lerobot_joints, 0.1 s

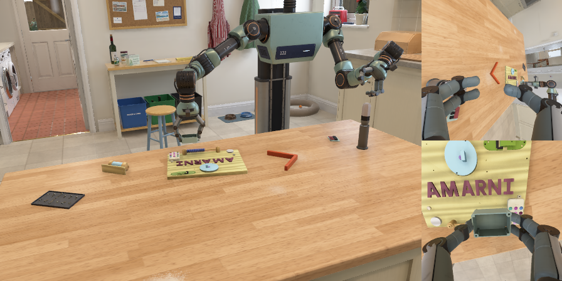R joints 17 62 62 57 -92 78, 424 -677 112, 0 0 -100, -22 -97 0, 59, tips 0 -38 145, 12 38 146, -12 37 146. L joints 33 -3 94 48 -97 108, 609 38 266, 28 -77 -57, -18 -63 76, 37, tips 0 28 130, 12 -26 131, -12 -26 131. Torso joints 698. Base. Camera 1844 -1061 617, -89 30 -34, 33 94 -4
{"right_j1.pos": 17.2, "right_j2.pos": 61.7, "right_j3.pos": 61.9, "right_j4.pos": 57.2, "right_j5.pos": -92.3, "right_j6.pos": 78.4, "right_grip.pos": 46, "right_thumb_x.pos": 0.0, "right_thumb_y.pos": -38.3, "right_thumb_z.pos": 145.2, "right_index_x.pos": 11.5, "right_index_y.pos": 37.5, "right_index_z.pos": 146.5, "right_middle_x.pos": -11.5, "right_middle_y.pos": 37.3, "right_middle_z.pos": 146.3, "left_j1.pos": 33.1, "left_j2.pos": -2.9, "left_j3.pos": 93.9, "left_j4.pos": 47.9, "left_j5.pos": -96.8, "left_j6.pos": 108.3, "left_grip.pos": 29, "left_thumb_x.pos": 0.0, "left_thumb_y.pos": 27.5, "left_thumb_z.pos": 129.5, "left_index_x.pos": 11.5, "left_index_y.pos": -26.0, "left_index_z.pos": 130.8, "left_middle_x.pos": -11.5, "left_middle_y.pos": -26.4, "left_middle_z.pos": 131.0, "t1.pos": 697.5, "forward.pos": 0.0, "left.pos": 0.0, "turn_left.pos": 0.0}

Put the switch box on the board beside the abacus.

{"right_j1.pos": 17.1, "right_j2.pos": 61.7, "right_j3.pos": 62.0, "right_j4.pos": 57.3, "right_j5.pos": -92.3, "right_j6.pos": 78.5, "right_grip.pos": 35, "right_thumb_x.pos": 0.0, "right_thumb_y.pos": -24.3, "right_thumb_z.pos": 143.0, "right_index_x.pos": 11.5, "right_index_y.pos": 26.4, "right_index_z.pos": 145.5, "right_middle_x.pos": -11.5, "right_middle_y.pos": 26.3, "right_middle_z.pos": 145.2, "left_j1.pos": 33.1, "left_j2.pos": -2.9, "left_j3.pos": 93.9, "left_j4.pos": 48.0, "left_j5.pos": -96.8, "left_j6.pos": 108.3, "left_grip.pos": 29, "left_thumb_x.pos": 0.0, "left_thumb_y.pos": 27.7, "left_thumb_z.pos": 129.6, "left_index_x.pos": 11.5, "left_index_y.pos": -26.5, "left_index_z.pos": 130.7, "left_middle_x.pos": -11.5, "left_middle_y.pos": -26.7, "left_middle_z.pos": 130.9, "t1.pos": 697.5, "forward.pos": 0.9, "left.pos": 3.4, "turn_left.pos": 0.0}
